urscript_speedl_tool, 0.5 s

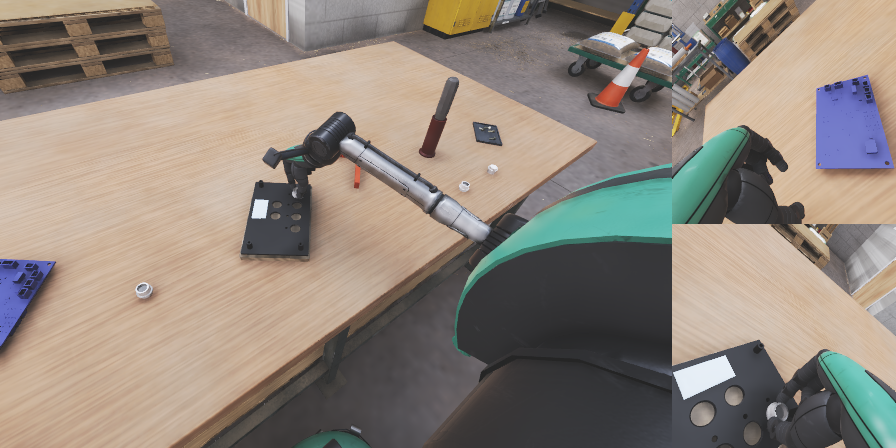R -48 483 530, 0 100 -1, -53 1 85, 7, tips 15 30 124, 15 60 126, 6 44 64, -10 42 57, -22 41 52. L -555 405 82, 0 100 0, 54 0 -84, 23, tips 15 -20 125, 15 -74 126, 7 -43 74, -10 -40 66, -21 -39 59. Base. Head -38 42. Camera 518, 7 74 66, 100 -9 0

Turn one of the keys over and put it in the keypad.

speedl(in_tool([0.000, 0.000, 0.000, 0.00, 0.00, 0.00]), a=5) # right
rq_move(228) # right
set_thumb([-0.001, -0.019, 0.003]) # right
set_index([-0.002, 0.021, 0.005]) # right
set_middle([0.000, 0.000, 0.000]) # right
set_ring([0.000, 0.000, 0.000]) # right
set_little([0.000, 0.000, 0.000]) # right
speedl(in_tool([0.000, 0.000, 0.000, 0.00, 0.00, 0.00]), a=5) # left
rq_move(193) # left
set_thumb([0.000, 0.000, 0.000]) # left
set_index([0.000, 0.000, 0.000]) # left
set_middle([0.000, 0.000, 0.000]) # left
set_ring([0.000, 0.000, 0.000]) # left
set_little([0.000, 0.000, 0.000]) # left
set_base([0.000, 0.000, 0.000])
set_head([0.00, 0.00])
